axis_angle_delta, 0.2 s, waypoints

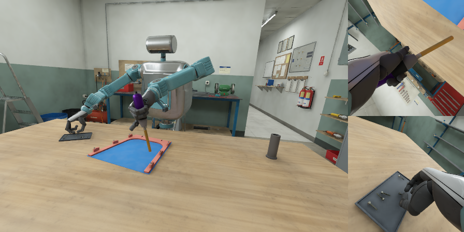R 637 -259 12, 18 22 -96, 81 -59 2, 0, tips 18 37 106, 18 57 108, 7 43 74. L 771 301 217, 70 67 -24, -63 74 25, 0, tips 65 -96 79, 21 -30 75, 5 -27 62. Base. Camera 1187 598 353, -89 -40 -24, -42 91 4

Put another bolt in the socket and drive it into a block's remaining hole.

right position: 0.2 0.2 -0.7; rotation: -0.03 -0.06 1.00 1.2; thumb: 0.0 -0.1 0.0; index: 0.0 0.0 0.0; middle: 0.0 0.0 0.0
left position: 0.0 0.0 0.1; rotation: -0.72 0.69 -0.08 0.3; gripper: 0.0; thumb: -0.1 0.1 0.1; index: 0.0 0.0 -0.8; middle: 0.0 -0.5 -0.5
